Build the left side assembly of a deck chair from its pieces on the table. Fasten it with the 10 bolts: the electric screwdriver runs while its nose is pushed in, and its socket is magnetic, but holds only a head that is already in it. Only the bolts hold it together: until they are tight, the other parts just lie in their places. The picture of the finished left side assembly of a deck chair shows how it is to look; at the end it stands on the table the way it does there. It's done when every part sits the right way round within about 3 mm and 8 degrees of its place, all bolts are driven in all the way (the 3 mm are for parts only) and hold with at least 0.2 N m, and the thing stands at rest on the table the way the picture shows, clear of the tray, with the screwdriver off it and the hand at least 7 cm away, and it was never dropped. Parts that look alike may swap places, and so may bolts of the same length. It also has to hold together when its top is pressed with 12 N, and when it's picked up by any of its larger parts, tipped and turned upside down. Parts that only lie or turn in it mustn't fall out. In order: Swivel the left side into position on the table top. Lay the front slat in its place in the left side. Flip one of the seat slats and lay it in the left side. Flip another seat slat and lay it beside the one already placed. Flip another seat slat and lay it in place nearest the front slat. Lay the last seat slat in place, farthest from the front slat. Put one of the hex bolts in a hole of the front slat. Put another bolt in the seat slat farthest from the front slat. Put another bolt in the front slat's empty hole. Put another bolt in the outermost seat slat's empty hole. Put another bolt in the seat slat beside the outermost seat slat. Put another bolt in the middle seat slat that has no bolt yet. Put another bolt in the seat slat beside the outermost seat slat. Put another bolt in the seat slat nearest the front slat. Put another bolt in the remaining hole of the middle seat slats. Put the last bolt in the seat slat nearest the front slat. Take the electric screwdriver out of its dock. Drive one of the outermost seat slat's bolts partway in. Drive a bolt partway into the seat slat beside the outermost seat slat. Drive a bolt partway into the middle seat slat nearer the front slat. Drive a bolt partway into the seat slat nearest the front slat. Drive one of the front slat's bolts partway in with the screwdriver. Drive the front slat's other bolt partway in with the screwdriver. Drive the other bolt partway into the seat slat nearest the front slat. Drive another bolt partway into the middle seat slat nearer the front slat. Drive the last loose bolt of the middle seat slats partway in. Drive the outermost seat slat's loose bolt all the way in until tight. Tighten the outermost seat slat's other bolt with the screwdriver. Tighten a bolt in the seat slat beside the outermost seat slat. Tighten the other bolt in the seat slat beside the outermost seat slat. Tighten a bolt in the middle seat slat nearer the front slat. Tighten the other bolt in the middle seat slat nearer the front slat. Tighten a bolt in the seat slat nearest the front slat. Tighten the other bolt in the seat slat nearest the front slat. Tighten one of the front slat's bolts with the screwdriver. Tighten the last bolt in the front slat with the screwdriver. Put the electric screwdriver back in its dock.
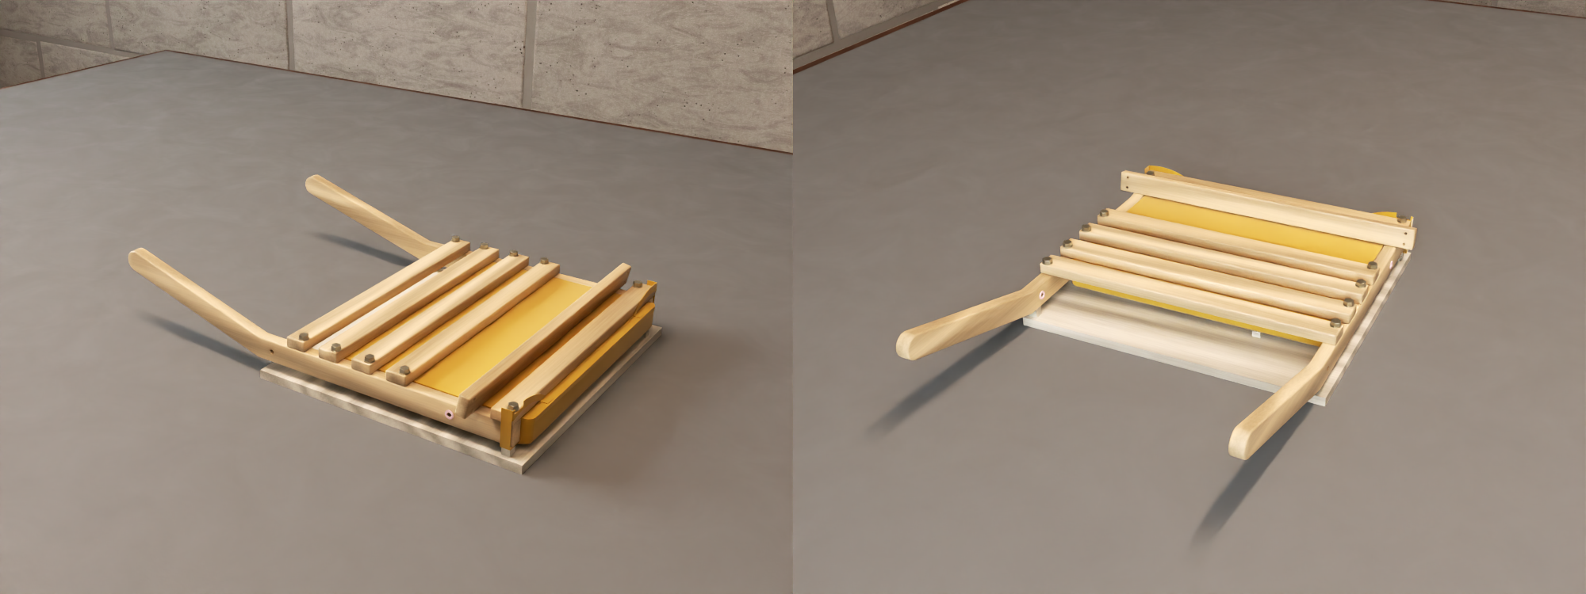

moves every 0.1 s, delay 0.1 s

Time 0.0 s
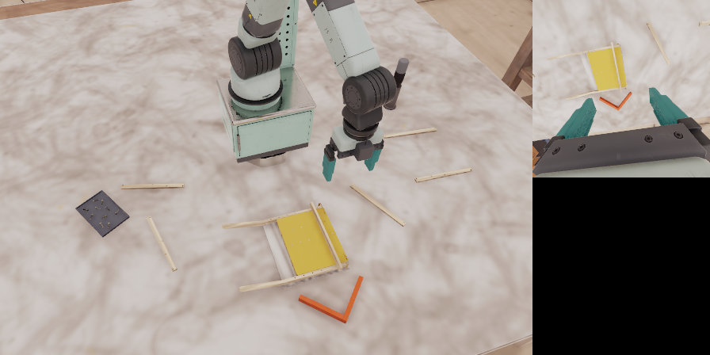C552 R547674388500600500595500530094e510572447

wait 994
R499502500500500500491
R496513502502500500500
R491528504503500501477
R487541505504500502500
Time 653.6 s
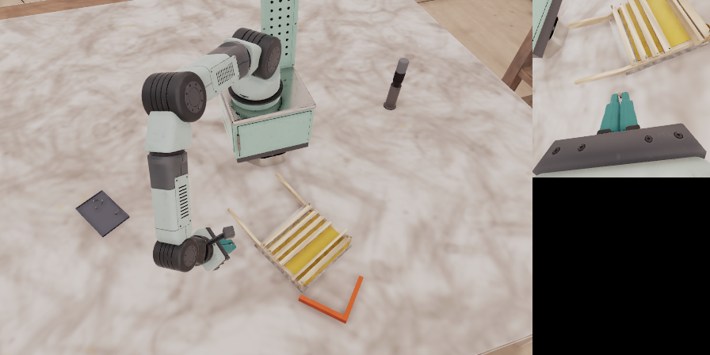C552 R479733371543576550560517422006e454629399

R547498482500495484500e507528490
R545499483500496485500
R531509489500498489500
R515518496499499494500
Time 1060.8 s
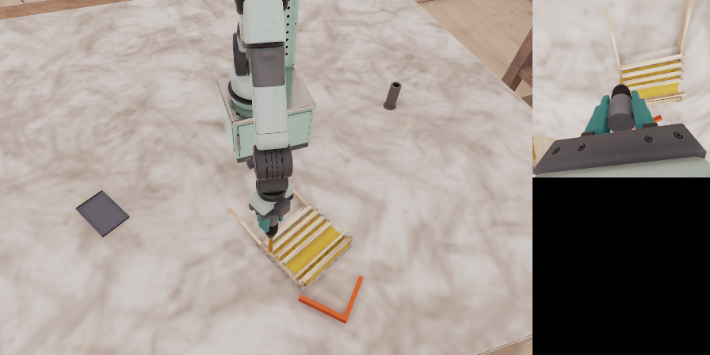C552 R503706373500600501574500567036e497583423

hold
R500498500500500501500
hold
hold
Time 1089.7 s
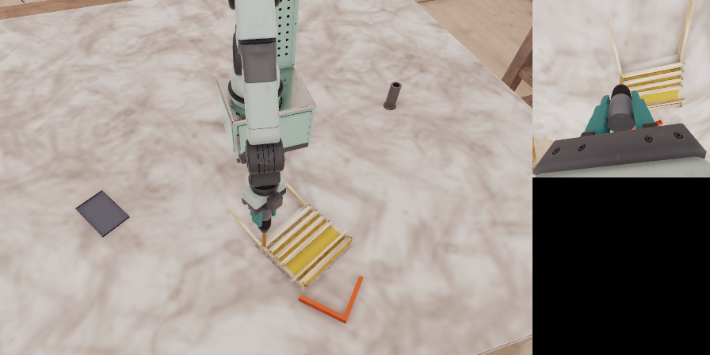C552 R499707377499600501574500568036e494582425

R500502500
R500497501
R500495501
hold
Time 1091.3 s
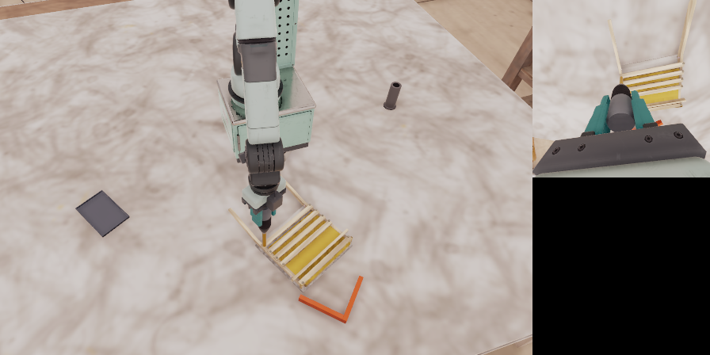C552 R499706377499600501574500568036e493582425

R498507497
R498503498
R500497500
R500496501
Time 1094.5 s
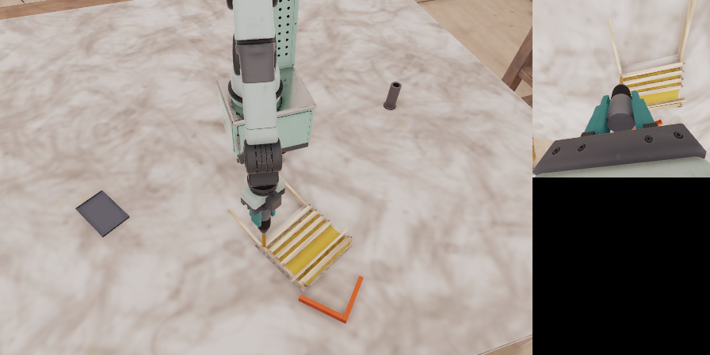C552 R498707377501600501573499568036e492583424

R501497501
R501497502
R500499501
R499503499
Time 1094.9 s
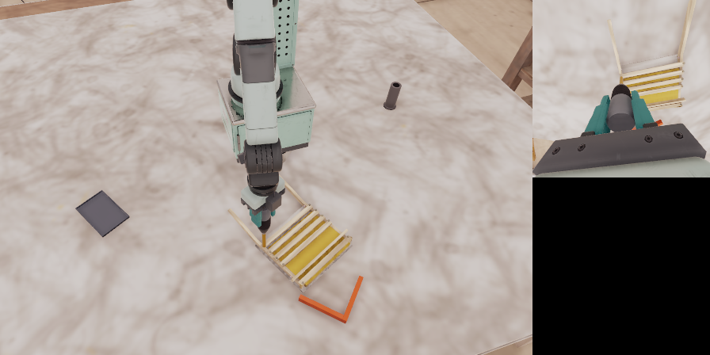C552 R498707377500600500574500568036e493582425

R498507498
R499503499
R501496502
R502496502
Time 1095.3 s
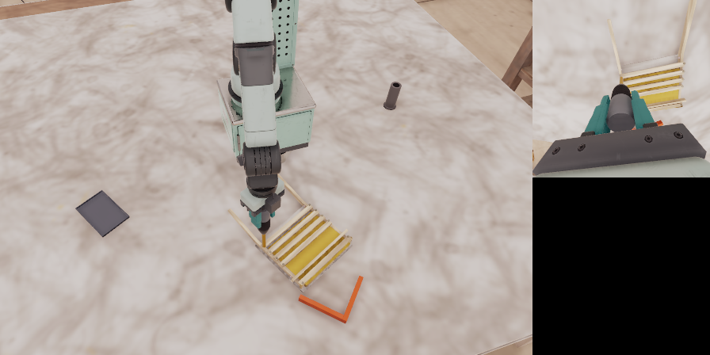C552 R498707377501600501574499568036e492583424

R501498501
hold
hold
hold
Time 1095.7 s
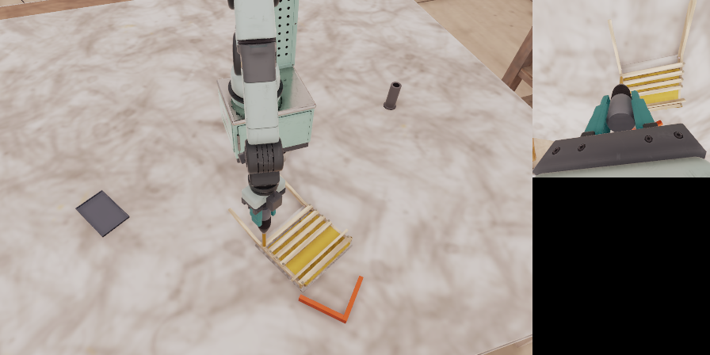C552 R499707378500600501574500568036e493582425

hold
hold
hold
hold
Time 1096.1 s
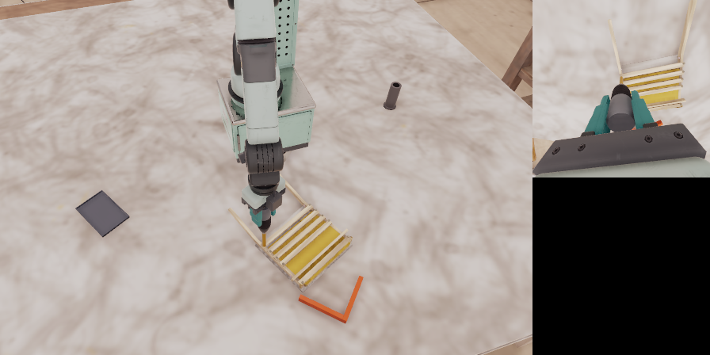C552 R499706378499600501574500568036e493582425

hold
R499500499
R498504498
R498505498
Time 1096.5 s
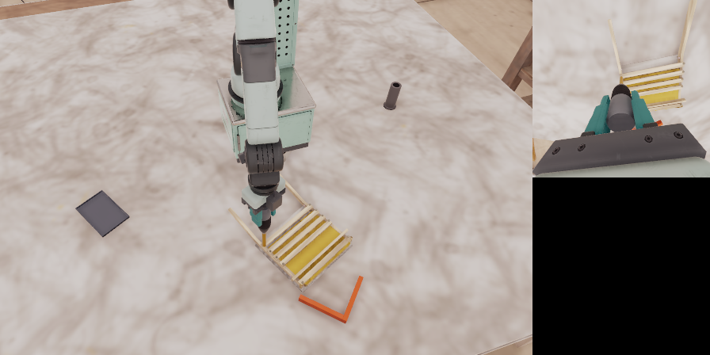C552 R498706377500600501574500568036e493582425

R500500499
R501496500
hold
R500500499
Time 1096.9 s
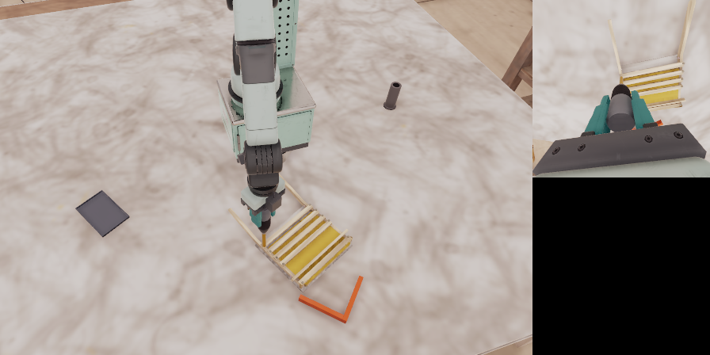C552 R498706377500600501574500568036e493582425

R499505499
R498506499
R499500500
R500496501
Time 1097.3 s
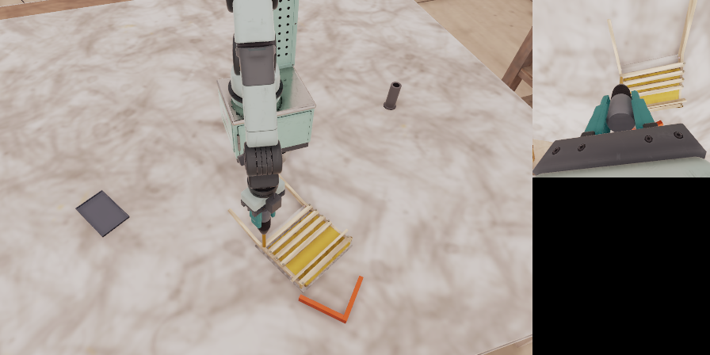C552 R498707377500600501573499568036e493583424

hold
R500500500
R499504498
R498505498
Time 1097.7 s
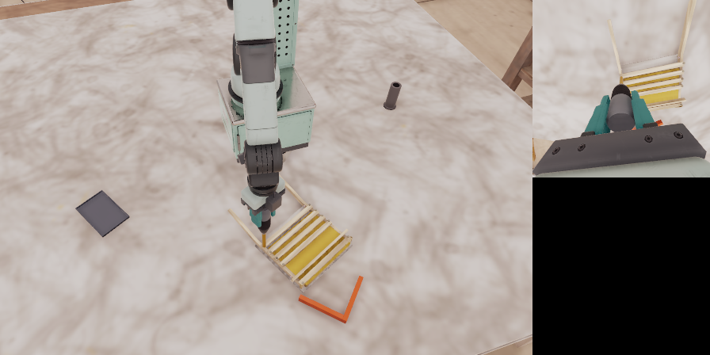C552 R498707377500600501574499568036e493583424

R500500499
R501496501
R501497501
R500500500
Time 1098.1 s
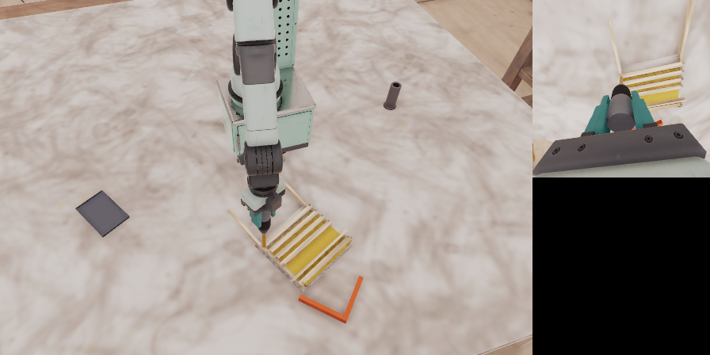C552 R498707377500600501574500568036e493582425

R498504498
R498506499
R500500501
R502496502
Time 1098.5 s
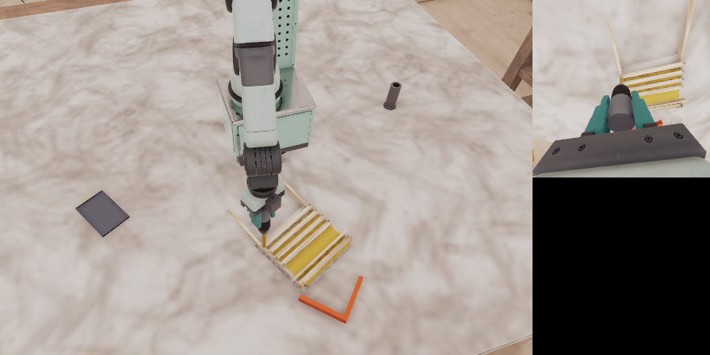C552 R498707377500600501574499568036e493582424

R502498502
hold
hold
hold
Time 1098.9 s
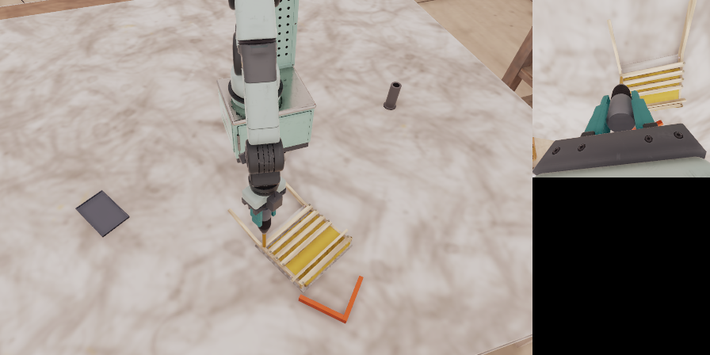C552 R499707377499600500574500568036e494582425

hold
hold
hold
R500499500
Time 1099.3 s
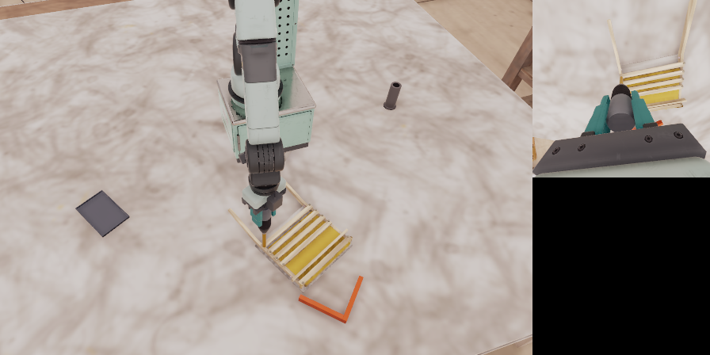C552 R499707377499600500574500568036e494582425

hold
R499499499
R498503497
R498506497
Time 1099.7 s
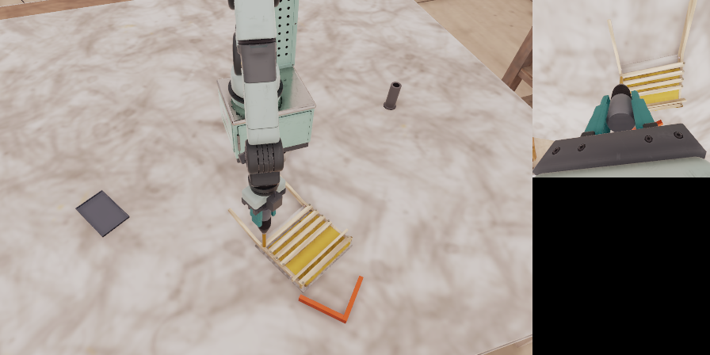C552 R499707377499600501574500568036e493582425

R500502499
R502497501
R502497502
hold
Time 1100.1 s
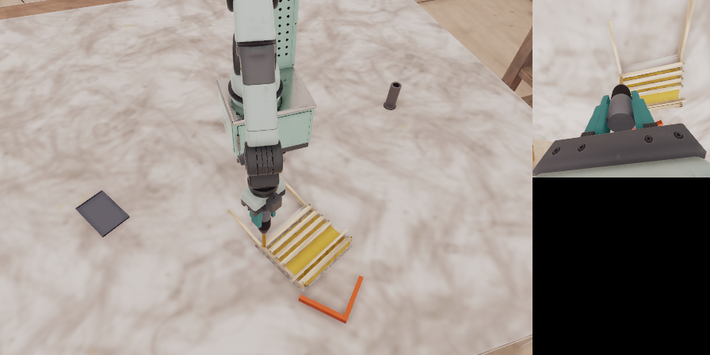C552 R499707377499600501574500568036e493582425

R500499500
hold
hold
hold
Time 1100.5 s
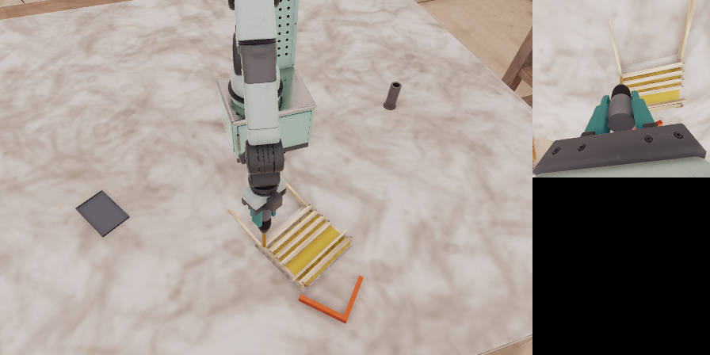C552 R499707377499600501574500568036e493582425

hold
hold
hold
R500499499
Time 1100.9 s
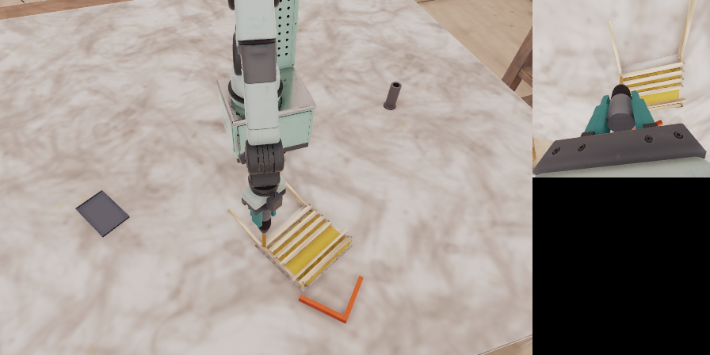C552 R499707377499600501574500568036e493582425

R499501498
R497505498
hold
R500498500
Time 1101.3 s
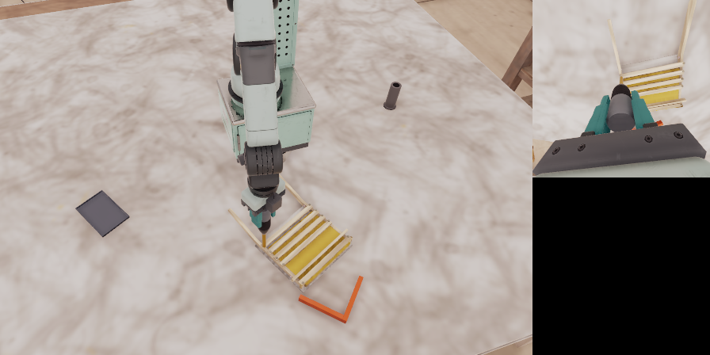C552 R498707377500600502573499568036e493583424

R502496501
R502498501
hold
hold
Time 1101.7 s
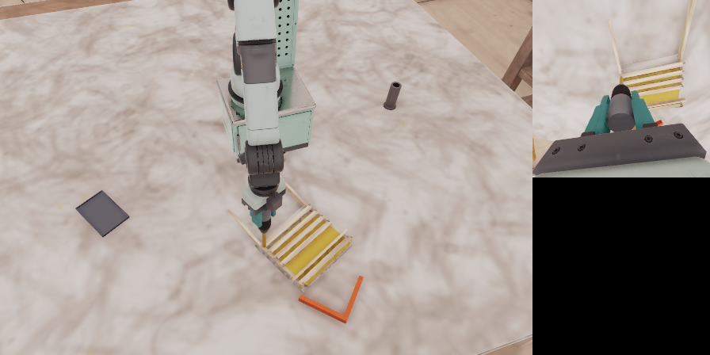C552 R499707377499600501574500568036e493582425

hold
hold
hold
hold
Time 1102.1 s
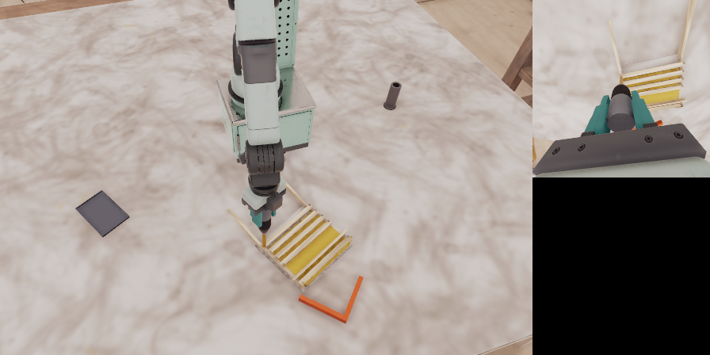C552 R499707377499600501574500568036e493582425

hold
R500498499
R499499498
R498503498
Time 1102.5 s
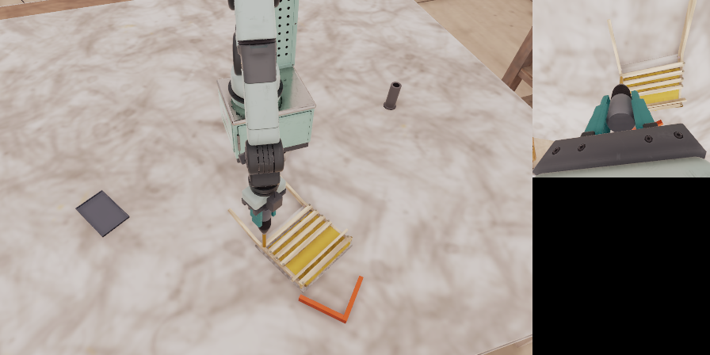C552 R499707377499600501574500568036e493582425

R497506498
R499503500
R502497502
hold
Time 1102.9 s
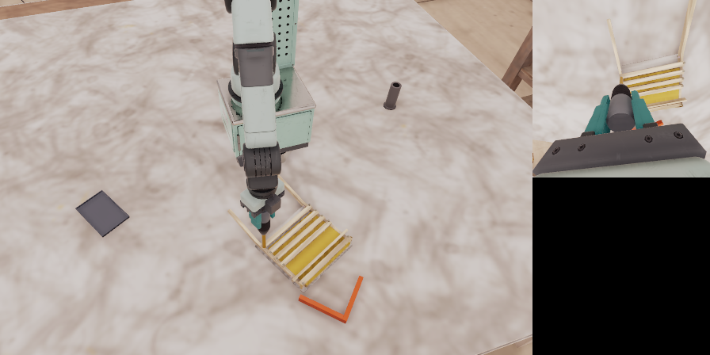C552 R498707376500600502574499568036e492583424

R501499501
hold
hold
hold
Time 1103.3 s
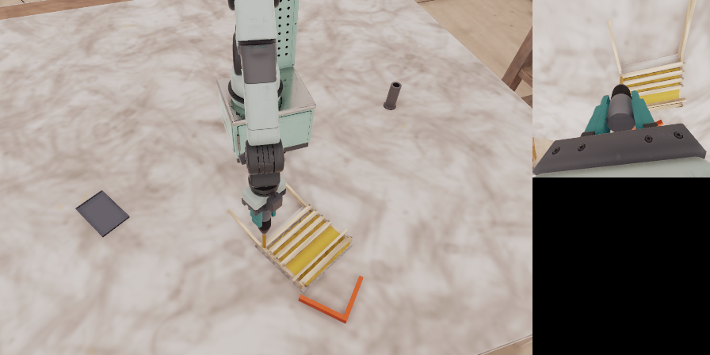C552 R499707377499600501574500568036e493582425

hold
hold
hold
R500499499
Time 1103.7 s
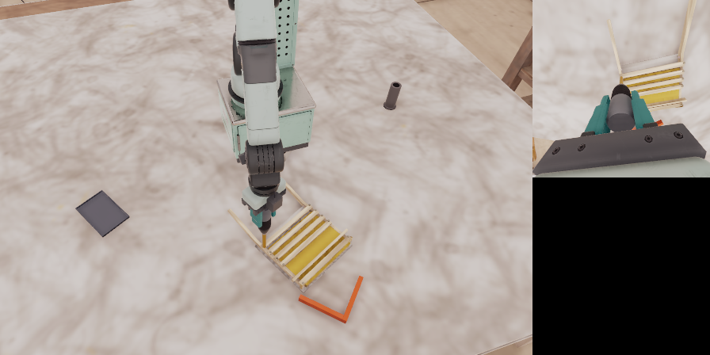C552 R499707377499600501574500568036e493582425

R499499498
R498501497
R497505497
R499504499
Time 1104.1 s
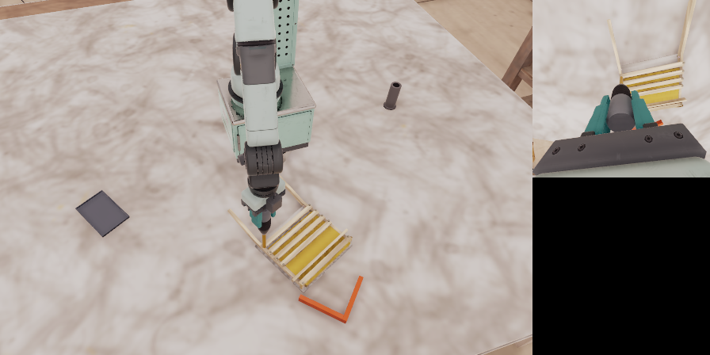C552 R498707377500600502574499568036e493583424

R501498501
R502496502
hold
hold
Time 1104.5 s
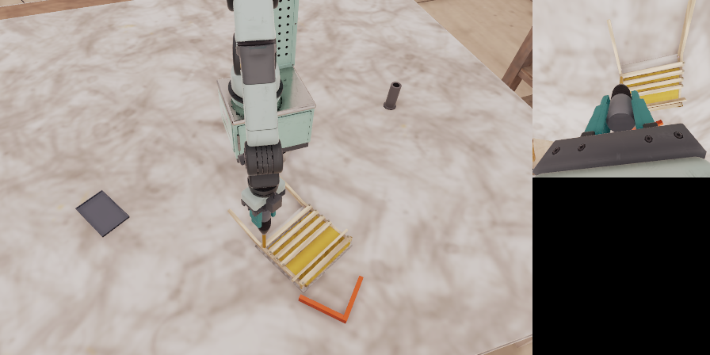C552 R499707377499600501574500568036e493582425

hold
hold
hold
hold
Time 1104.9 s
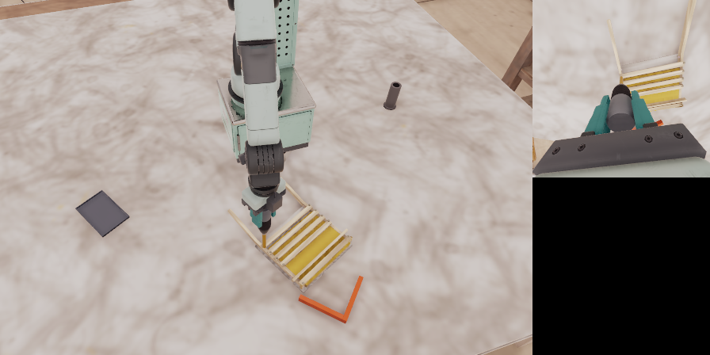C552 R499707377499600501574500568036e493582425

hold
hold
hold
R499499499
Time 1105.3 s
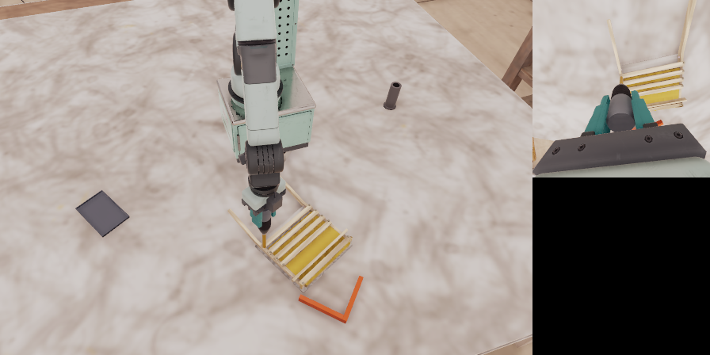C552 R499707377499600501574500568036e493582425

R498503498
R497506497
R499502499
R501496501
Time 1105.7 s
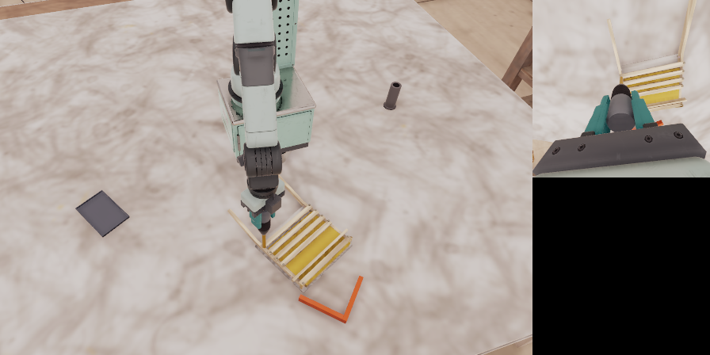C552 R498707376500600502573498568036e492583423

R502497502
hold
hold
hold
